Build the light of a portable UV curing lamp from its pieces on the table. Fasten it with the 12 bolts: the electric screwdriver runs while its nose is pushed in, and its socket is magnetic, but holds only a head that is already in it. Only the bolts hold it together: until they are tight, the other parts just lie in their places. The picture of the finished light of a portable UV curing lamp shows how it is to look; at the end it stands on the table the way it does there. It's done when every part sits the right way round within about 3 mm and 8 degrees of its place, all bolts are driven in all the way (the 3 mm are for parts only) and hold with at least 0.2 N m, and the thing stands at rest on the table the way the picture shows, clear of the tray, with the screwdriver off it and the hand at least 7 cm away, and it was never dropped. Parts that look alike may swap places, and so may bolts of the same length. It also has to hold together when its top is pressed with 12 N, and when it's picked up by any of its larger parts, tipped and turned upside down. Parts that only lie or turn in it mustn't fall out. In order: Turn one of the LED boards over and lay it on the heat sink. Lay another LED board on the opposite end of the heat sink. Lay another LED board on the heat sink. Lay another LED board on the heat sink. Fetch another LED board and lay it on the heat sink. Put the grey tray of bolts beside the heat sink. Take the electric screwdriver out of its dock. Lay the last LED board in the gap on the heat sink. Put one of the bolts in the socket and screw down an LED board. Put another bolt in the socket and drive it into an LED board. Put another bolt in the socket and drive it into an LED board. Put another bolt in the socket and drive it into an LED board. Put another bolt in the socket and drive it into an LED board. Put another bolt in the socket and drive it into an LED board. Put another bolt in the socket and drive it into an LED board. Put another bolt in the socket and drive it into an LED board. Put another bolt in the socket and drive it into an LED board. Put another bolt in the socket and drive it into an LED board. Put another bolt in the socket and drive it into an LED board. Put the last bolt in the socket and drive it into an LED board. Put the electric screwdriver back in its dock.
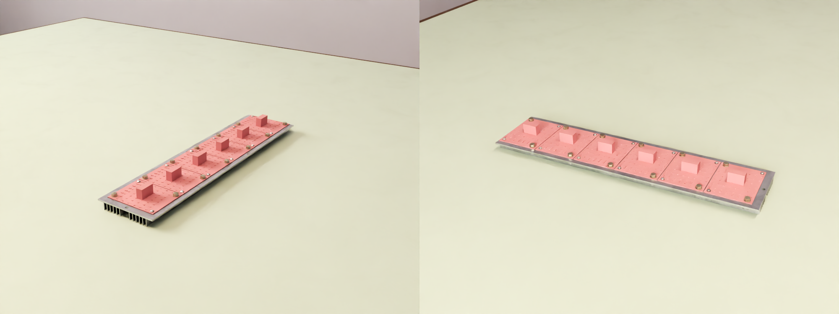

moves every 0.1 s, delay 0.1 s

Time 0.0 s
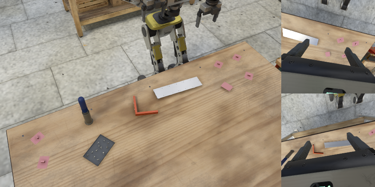C554 R521691520500600500590500543110e460659549 L598699520500600500590500543110e648671565

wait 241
R500503500 L500503500
R500511500e500511500 L500511500e500511500
R500519500e500520500 L500519500e500520500
R500522500e501523501 L500522500e499523500
R500518500e501519501 L500518500
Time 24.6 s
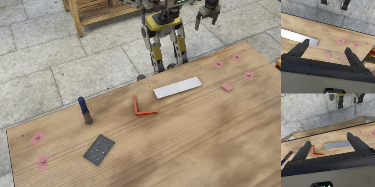C554 R521697520500600500590500543110e459663549 L598705520500600500590500543110e648675565

R500511500 L500511500
hold
R500501500
hold
hold
hold
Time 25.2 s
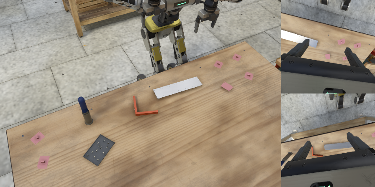C554 R521700520500600500590500543110e460669549 L598709520500600500590500543110e648680565

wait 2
B500500497
R497500501500501500500 L497500499500501500500 B500500490
R493500503500502500500 L493500497500502500500 B500500480
R488500505500503500500 L488500496500503500500 B500500470
R487500506500504500500 L486500496500504500500 B500500460
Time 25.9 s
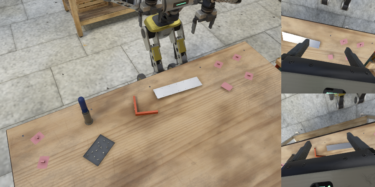C554 R516700523500600500593500537110e457670553 L592709518500600500593500538110e645680562

R487500507500504500500 L485500496500505500500 B500500452
R487500508500504500500 L486500496500504500500 B500500444
R488500508500504500500 L487500497500504500500 B500500437
R490500507500504500500 L487500499499504500500 B500500431
R492500507500503500500 L489500500499503500500 B500500426
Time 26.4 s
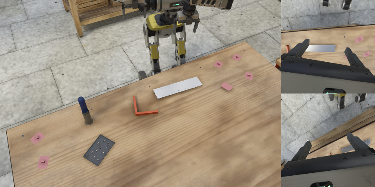C554 R492700539500600500599500510110e443677576 L564709513500600501600500510110e626680545

R494500507500502500500e498505506 L491500500500502500500 B500500423
R495500506501502501500 L493500500500502500500 B500500420
R497500504501502501500e502498508 L495500501 B500500419
R498500503500501500500 L497500501 B500500419
B500500421
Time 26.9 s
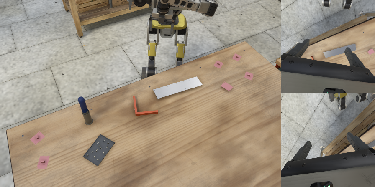C554 R471701566500600500597500476110e436680615 L530709517500600500597500477110e600680530

R500500499 L501500500 B500500424
R502500496 L503500498 B500500428
R502500495500499500500e499496495 L505500497500499500500 B500500433
R502500494500498500500 L507500497500498500500 B500500440
R502500491500497500500e500494493 L508501496500497500500 B500500447
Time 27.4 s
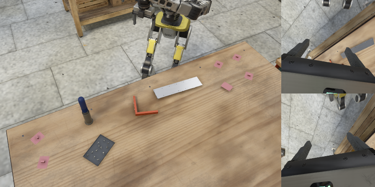C554 R462700590500600500588500452110e442679649 L507709528500600500588500452110e576680522

R503500489500497500500 L509501494500497500500 B500500455
R503499488500496500500 L510500492500496500500 B500500464
R503499487500496500500 L511500492500496500500 B500500474
R503500485500496500500 L512500492500496500500 B500500484
R503501484500496500500 L513500491500496500500 B500500493
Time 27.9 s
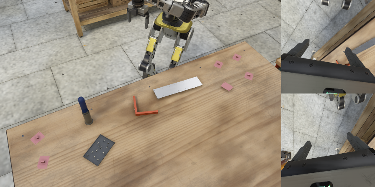C554 R461700598500600500584500446110e449674663 L500709532500600500584500446110e566680518

R503500486500496501500 L512500491501496500500
R503500489500496501500 L510500494501497500500
R502500493 L506500497500498500500
R500500497 L503500499
Re497503498 L501500499
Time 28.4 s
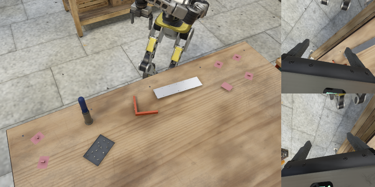C554 R462701592499600500587501450110e451668660 L505710529500600500587500450110e570681514

hold
R500500500
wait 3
L500500500
B505500500
B516500500
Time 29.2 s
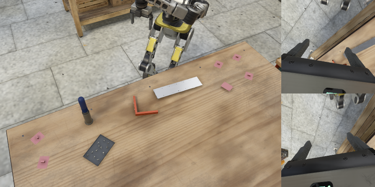C554 R462700592500600500587500450110e450669660 L505710529500600500587500450110e570681514

B530500500
B543500500
B553500500
B559500501
B561500501
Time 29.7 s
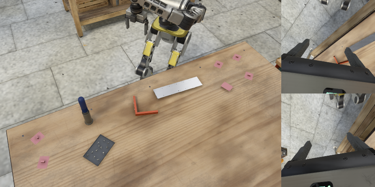C554 R453700577499600500587501450110e442669644 L496709514500600500587500450110e562681499

B559500500
B554500500
B545500500
B534500500
B520500500
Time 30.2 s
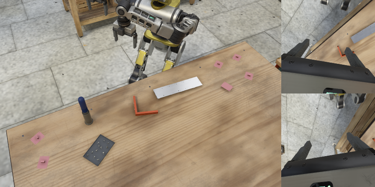C554 R438701550500600500587500450110e427669618 L481710487500600500587500450110e547681472

B507500501
R501499500 L503499500 B500500507
R502499495500498500500 L506499498500498500500 B498500517
R503500488500496500500 L510500493500496500500 B499500529
R505501485500496500500 L513501492500496500500 B501500539
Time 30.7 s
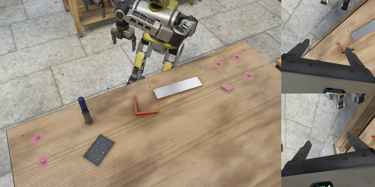C554 R436700543500600500588500453110e424668610 L482709482500600500588500453110e547681468

R506500485500496500500 L514500493500496500500 B501500548
R505500485500495500500 L514500493500496500500 B501500556
R506500487500496500500 L514500495500496500500 B500500563
R506500489500496500500 L513500496500496500500 B500500570
R506500490499497500500 L511500497500497500500 B500500575
